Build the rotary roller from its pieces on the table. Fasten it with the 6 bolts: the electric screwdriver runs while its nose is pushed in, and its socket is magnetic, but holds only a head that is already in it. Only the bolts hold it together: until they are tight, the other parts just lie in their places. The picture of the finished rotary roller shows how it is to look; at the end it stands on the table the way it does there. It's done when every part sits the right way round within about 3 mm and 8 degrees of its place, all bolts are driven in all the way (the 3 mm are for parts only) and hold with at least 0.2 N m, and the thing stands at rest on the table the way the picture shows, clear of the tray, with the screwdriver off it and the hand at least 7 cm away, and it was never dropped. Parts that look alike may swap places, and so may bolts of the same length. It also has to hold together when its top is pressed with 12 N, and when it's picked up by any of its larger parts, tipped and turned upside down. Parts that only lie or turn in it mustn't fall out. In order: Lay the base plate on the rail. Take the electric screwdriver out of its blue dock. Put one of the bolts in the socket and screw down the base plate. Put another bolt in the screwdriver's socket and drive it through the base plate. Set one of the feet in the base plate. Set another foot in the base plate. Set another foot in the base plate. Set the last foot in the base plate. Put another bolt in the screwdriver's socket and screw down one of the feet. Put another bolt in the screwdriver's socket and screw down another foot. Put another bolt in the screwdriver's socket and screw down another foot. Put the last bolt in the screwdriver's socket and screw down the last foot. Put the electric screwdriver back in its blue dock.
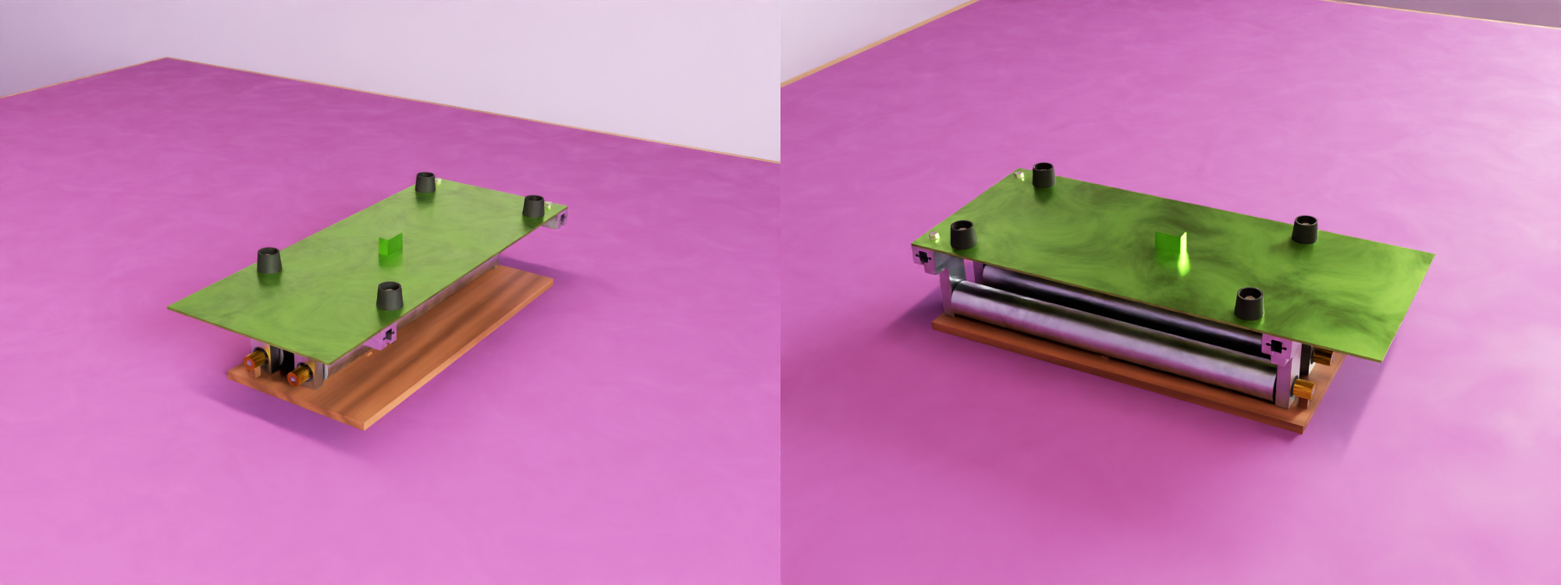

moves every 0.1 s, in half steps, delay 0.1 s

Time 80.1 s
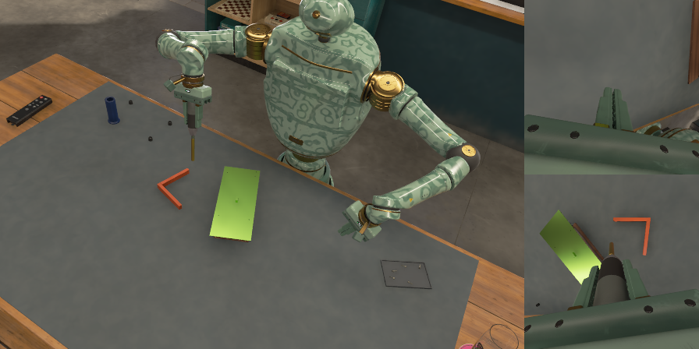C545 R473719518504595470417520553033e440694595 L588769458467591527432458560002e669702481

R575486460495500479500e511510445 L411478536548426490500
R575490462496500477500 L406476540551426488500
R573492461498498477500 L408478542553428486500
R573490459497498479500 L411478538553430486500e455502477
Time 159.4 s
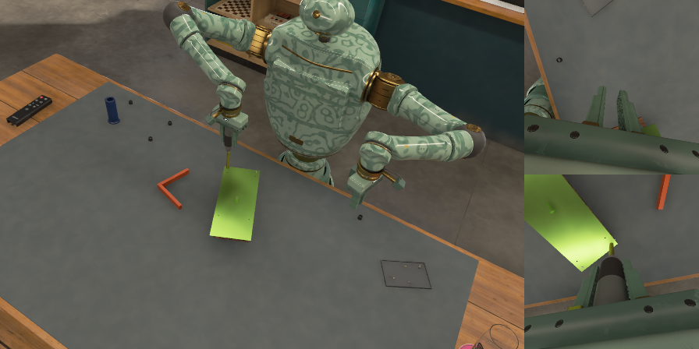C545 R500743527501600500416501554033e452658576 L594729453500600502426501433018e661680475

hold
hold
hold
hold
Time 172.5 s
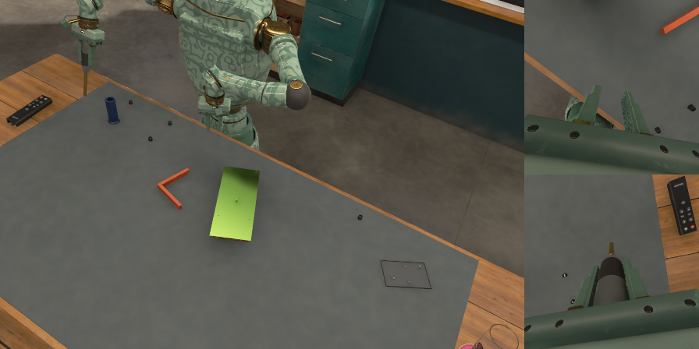C545 R365722600485595474415501552033e354667685 L482760563502600500400502504032e547696538

B492447501
B493450501
B493452501
B494455501
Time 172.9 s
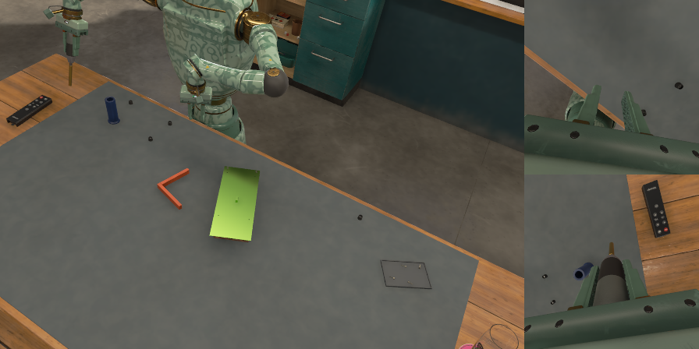C545 R347722614485595473415501552033e337667699 L464760577502600500400502504032e530695552

B494458500
B494461500
B495464501
B496468501
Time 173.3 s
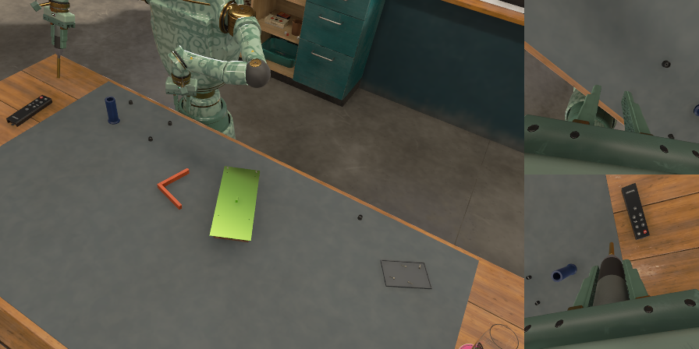C545 R333722625485595473415501552033e323667710 L450760588502600500400502504032e516695564

B496472500
B497476500
B497480500
B498485500
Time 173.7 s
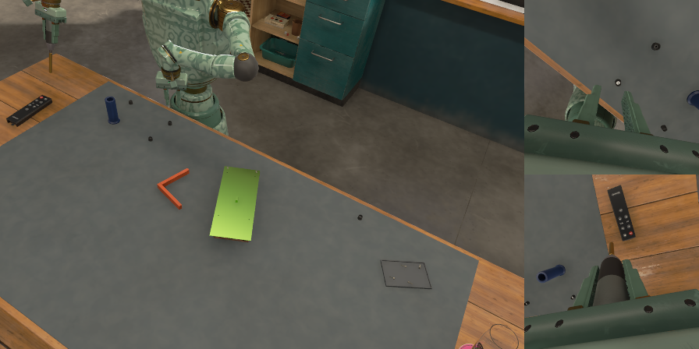C545 R324722632485595473415501552033e313667717 L441760596502600500400502504032e507695571

B498489500
B499493501
hold
hold
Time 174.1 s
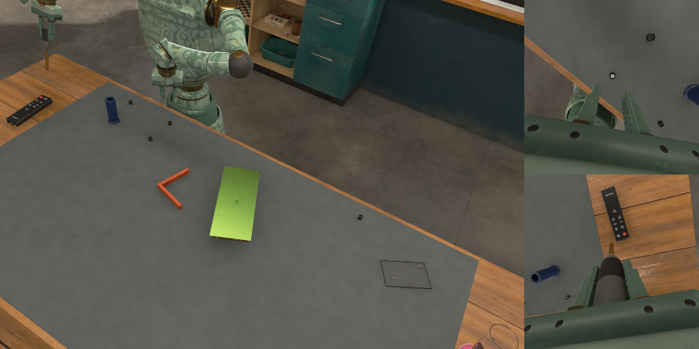C545 R320722635485595473415501552033e309667721 L437760599502600500400502504032e503695575

hold
hold
hold
hold
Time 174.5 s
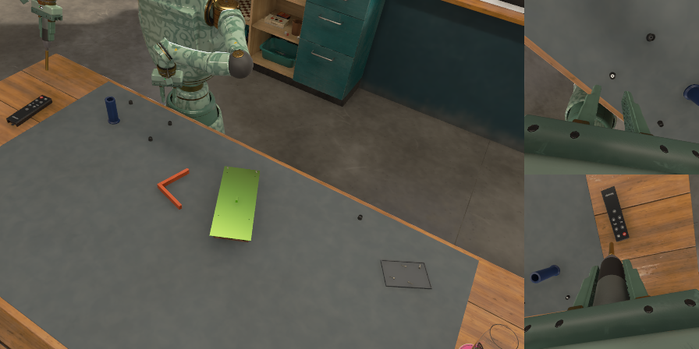C545 R320722635485595473414501552033e309667720 L437760599502600500400502503032e503695575

hold
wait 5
L501518506500510500500
L500540512500520500500
L497562516502530500500
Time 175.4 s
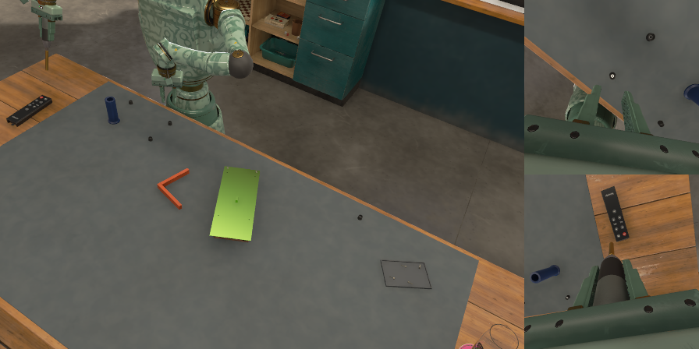C545 R320722635485595473414501552033e309667720 L437762599502600500400502506032e503696575

L497574516502534500500
L498572514500530500500
L496560510500520502500
L497546506500510502500
